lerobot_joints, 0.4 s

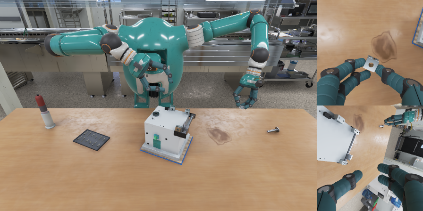R joints 96 54 -63 102 -72 44 146, 503 62 325, 14 80 -58, -20 60 78, 27, tips 0 -23 145, 12 21 147, -12 22 147. L joints 99 119 -106 120 -75 47 -82, 370 443 155, 27 -20 -94, -11 -98 18, 11, tips 0 17 145, 12 -16 147, -12 -6 145. Torso joints 456. Base. Camera 1094 40 607, -84 0 -54, 0 100 0
{"right_j1.pos": 95.5, "right_j2.pos": 54.3, "right_j3.pos": -63.2, "right_j4.pos": 102.1, "right_j5.pos": -72.2, "right_j6.pos": 43.9, "right_j7.pos": 145.7, "right_grip.pos": 21, "right_thumb_x.pos": 0.0, "right_thumb_y.pos": -22.5, "right_thumb_z.pos": 145.2, "right_index_x.pos": 11.5, "right_index_y.pos": 21.3, "right_index_z.pos": 146.6, "right_middle_x.pos": -11.5, "right_middle_y.pos": 21.6, "right_middle_z.pos": 146.9, "left_j1.pos": 99.0, "left_j2.pos": 119.1, "left_j3.pos": -105.9, "left_j4.pos": 120.5, "left_j5.pos": -74.9, "left_j6.pos": 46.5, "left_j7.pos": -81.6, "left_grip.pos": 9, "left_thumb_x.pos": 0.0, "left_thumb_y.pos": 17.0, "left_thumb_z.pos": 145.0, "left_index_x.pos": 11.5, "left_index_y.pos": -15.8, "left_index_z.pos": 147.1, "left_middle_x.pos": -11.5, "left_middle_y.pos": -5.9, "left_middle_z.pos": 145.0, "t1.pos": 456.1, "forward.pos": 0.0, "left.pos": 0.0, "turn_left.pos": 0.0}

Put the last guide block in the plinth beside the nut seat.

{"right_j1.pos": 95.5, "right_j2.pos": 54.3, "right_j3.pos": -63.3, "right_j4.pos": 102.1, "right_j5.pos": -72.3, "right_j6.pos": 43.8, "right_j7.pos": 145.6, "right_grip.pos": 21, "right_thumb_x.pos": 0.0, "right_thumb_y.pos": -22.1, "right_thumb_z.pos": 145.2, "right_index_x.pos": 11.5, "right_index_y.pos": 21.9, "right_index_z.pos": 146.5, "right_middle_x.pos": -11.5, "right_middle_y.pos": 21.3, "right_middle_z.pos": 146.6, "left_j1.pos": 100.7, "left_j2.pos": 114.6, "left_j3.pos": -100.2, "left_j4.pos": 126.4, "left_j5.pos": -77.1, "left_j6.pos": 40.7, "left_j7.pos": -75.5, "left_grip.pos": 0, "left_thumb_x.pos": 0.0, "left_thumb_y.pos": 14.5, "left_thumb_z.pos": 144.0, "left_index_x.pos": 11.5, "left_index_y.pos": -11.4, "left_index_z.pos": 145.5, "left_middle_x.pos": -11.5, "left_middle_y.pos": -6.9, "left_middle_z.pos": 145.5, "t1.pos": 456.1, "forward.pos": 0.0, "left.pos": 0.0, "turn_left.pos": 0.0}
